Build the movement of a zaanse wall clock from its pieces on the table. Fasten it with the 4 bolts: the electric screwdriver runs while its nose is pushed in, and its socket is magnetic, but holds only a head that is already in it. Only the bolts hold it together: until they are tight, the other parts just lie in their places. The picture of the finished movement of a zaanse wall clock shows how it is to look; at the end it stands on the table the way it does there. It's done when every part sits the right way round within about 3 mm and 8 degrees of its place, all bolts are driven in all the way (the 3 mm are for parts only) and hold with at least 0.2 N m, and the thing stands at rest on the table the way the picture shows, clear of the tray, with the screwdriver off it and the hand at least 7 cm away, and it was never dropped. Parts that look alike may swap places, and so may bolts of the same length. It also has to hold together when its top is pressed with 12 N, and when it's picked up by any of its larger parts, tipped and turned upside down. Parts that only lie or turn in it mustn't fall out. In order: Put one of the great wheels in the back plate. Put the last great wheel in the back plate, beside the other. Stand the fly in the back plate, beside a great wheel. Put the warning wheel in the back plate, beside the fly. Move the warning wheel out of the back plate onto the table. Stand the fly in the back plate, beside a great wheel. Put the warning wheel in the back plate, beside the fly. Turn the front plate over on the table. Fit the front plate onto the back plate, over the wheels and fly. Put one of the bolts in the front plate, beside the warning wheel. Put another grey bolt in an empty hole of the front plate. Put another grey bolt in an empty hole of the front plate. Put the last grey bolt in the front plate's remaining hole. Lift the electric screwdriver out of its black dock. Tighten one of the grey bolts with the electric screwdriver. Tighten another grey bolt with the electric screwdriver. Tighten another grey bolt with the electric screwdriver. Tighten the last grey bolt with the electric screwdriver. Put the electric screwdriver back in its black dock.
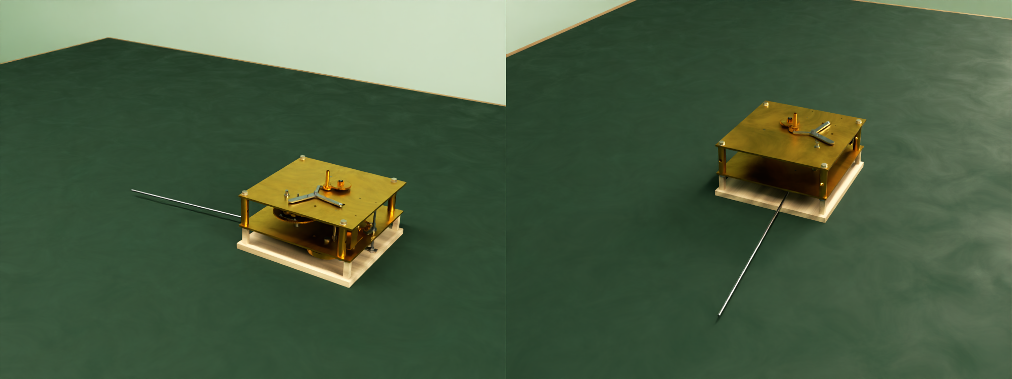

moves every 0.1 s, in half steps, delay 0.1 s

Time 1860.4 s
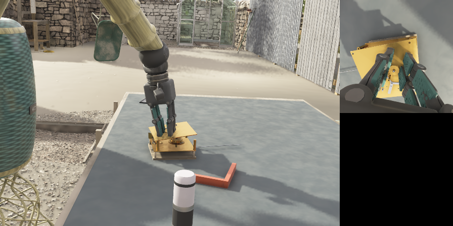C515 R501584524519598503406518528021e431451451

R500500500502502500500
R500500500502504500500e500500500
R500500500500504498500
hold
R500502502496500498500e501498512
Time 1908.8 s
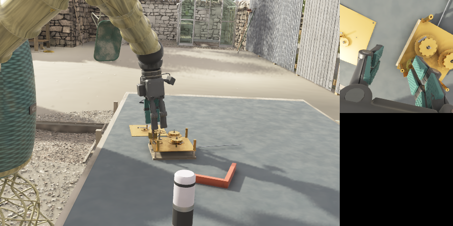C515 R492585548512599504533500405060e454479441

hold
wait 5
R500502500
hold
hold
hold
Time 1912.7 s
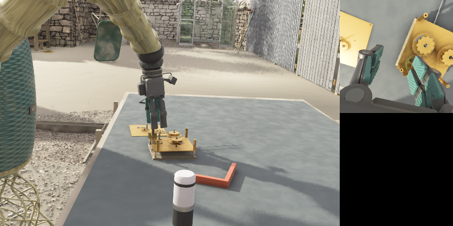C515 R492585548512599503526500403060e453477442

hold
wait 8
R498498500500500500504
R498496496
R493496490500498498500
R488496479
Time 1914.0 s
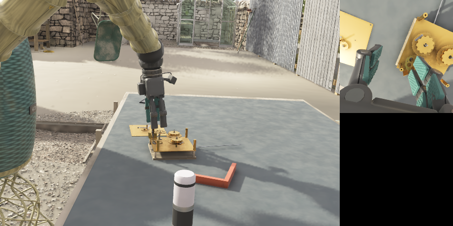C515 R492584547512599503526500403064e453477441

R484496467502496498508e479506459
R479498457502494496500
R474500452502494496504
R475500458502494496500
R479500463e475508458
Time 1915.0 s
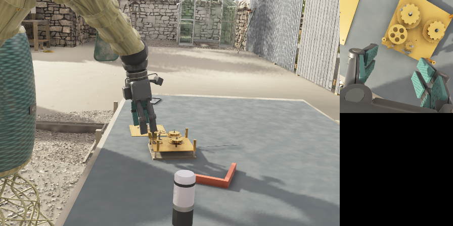C515 R484584531517598506533500405078e442479423

R500500500
hold
R500500502500500500497
hold
hold
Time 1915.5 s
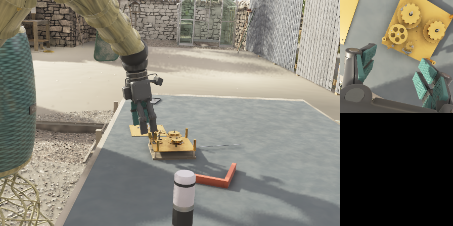C515 R484584532517598506533500406082e442479423

hold
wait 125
R502500504
R507500508500500502496
R513500515498500504500
R520500523498500504495
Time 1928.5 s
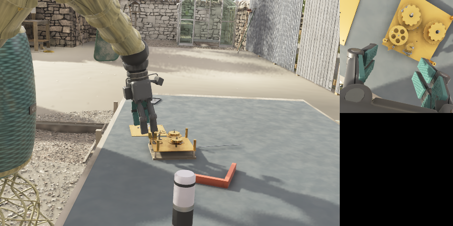C515 R484584532516599506533500406075e442479424

R524500532498500504500
R527498536498500504496e531506538
R529498538498500506500
R529500536498500506497
R529500536498500504500
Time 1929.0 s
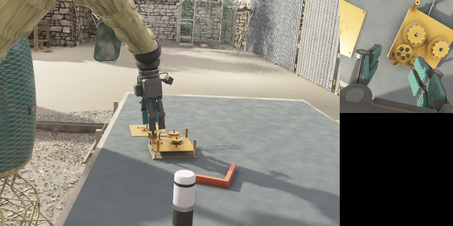C515 R491584541511599504533500406065e450479434

R526502532498500504500
R522504526498500504500
R515504517
R507504512500500502500
R502504504500500500503
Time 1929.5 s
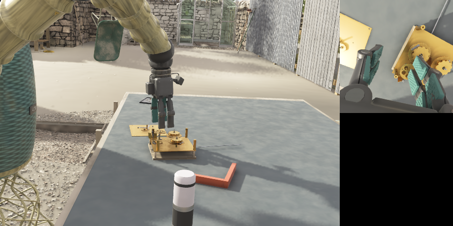C515 R498585549507600502533500406062e457481443

R502504500500500500503
R500500500500500500503
R500500500500500500495
hold
hold
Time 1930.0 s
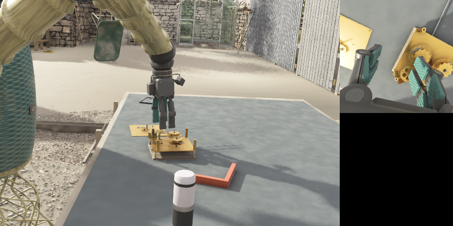C515 R498585549506600502533500406059e457481444

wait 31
R500502500
hold
hold
hold
hold
hold
hold
hold
hold
hold
hold
hold
hold
hold
R498502500
hold
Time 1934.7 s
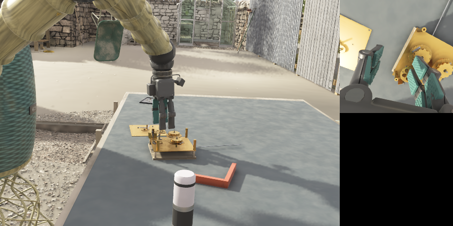C515 R498586549506600502533500406060e457481444

hold
hold
hold
hold
hold
hold
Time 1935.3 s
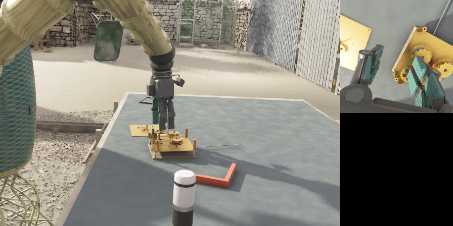C515 R498586549506600502533500406060e457481444

hold
hold
hold
hold
hold
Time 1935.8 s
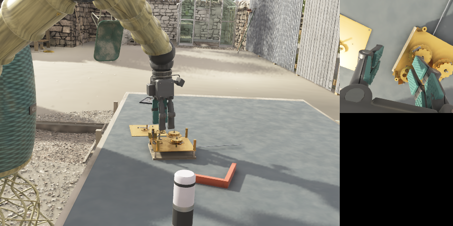C515 R498586549506600502533500406060e457481444

hold
R498500500
hold
R498500500
R498500500502502500500
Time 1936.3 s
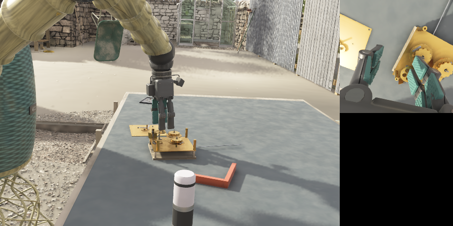C515 R498586549506600502533500406060e457481444

hold
R498502498500500500500
R500502500
hold
hold
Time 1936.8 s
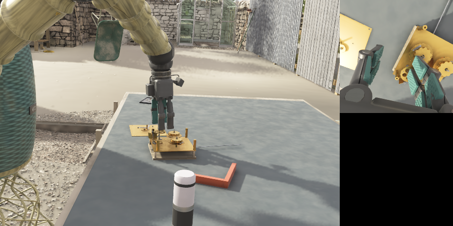C515 R497586549506600502532500405060e457481443

hold
hold
hold
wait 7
R500500500502500500500
R500500498504500502500
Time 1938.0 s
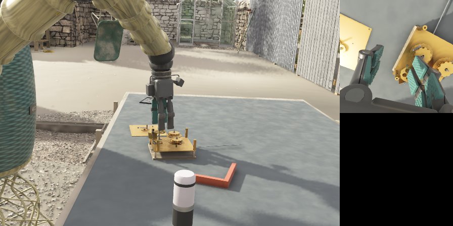C515 R497586549506600502532500405060e457481443

hold
R500500500
hold
hold
hold
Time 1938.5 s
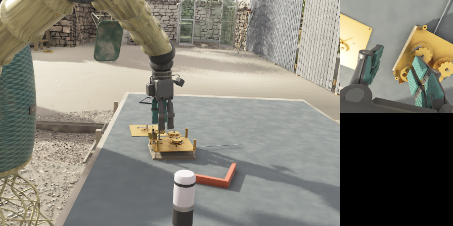C515 R497586548506600504532502405060e456482442

hold
hold
hold
hold
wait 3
R500496500e502506494
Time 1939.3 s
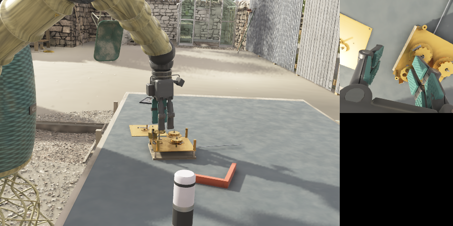C515 R497586548506600504532502405060e456482442

R500492500
hold
R498496502
hold
hold
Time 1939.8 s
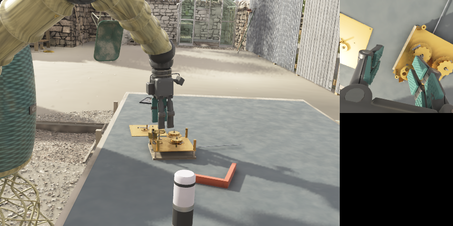C515 R497584548506600504532502405060e456482441

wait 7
R500500500500500500504
R500498498
R498496496
R491496491500500498500
R485496483502500496505
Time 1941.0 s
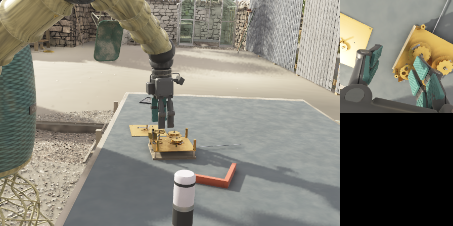C515 R497584548506600504532502405064e456482441

R476496474502500494500
R471498464502500494505
R467500462502500494500
R467500460499500492503
R469500462499500492500e469498460
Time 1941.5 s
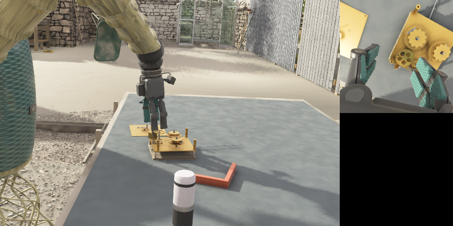C515 R491584540511599506532502405074e449479432

R474500468
R480500475500500496500
R487500483
R491500493
R498500498500500500505
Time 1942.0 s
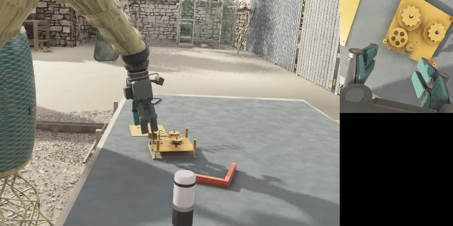C515 R484584532517598506532500405078e442479423

hold
hold
R500500500500500500496
hold
hold
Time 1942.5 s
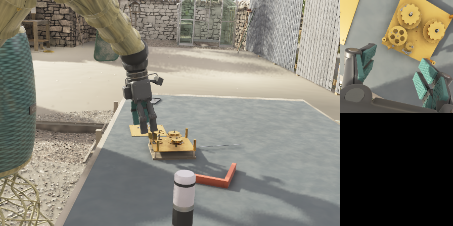C515 R484584532517598506532500405083e442479423

hold
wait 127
R498498502
R498490502500502500500
R498484506500508502497
R499480514502518504500
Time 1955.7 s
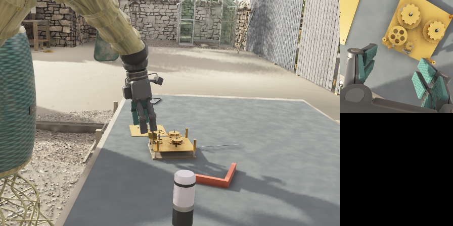C515 R484583532517598506532500405080e441478423

R500480522504528504493
R498486530506542504500e506480532
R497492536506552506496
R497498540507558508500
R497498542507560508495
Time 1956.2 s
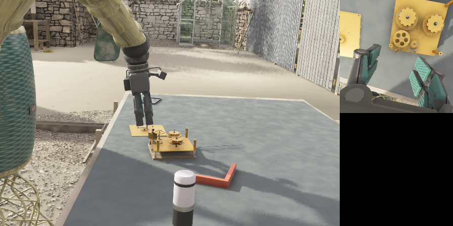C515 R483579538514599505500505400068e442473431

R497498542507560508500e510474555
R497500540505560508496
R497502540505560508500e508474558
R495500542504560506495
R497498542504560506500
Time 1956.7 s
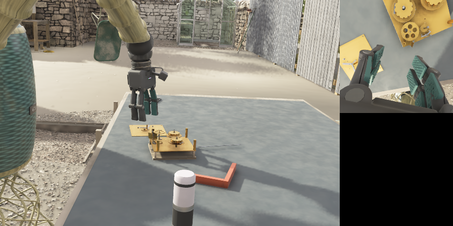C515 R482579550509600503444508418058e445465447

R497498542504560506496e500476560
R495500542502560506500
R495500542502560506496
R495498542502560506500e493476565
R497500542500560504495
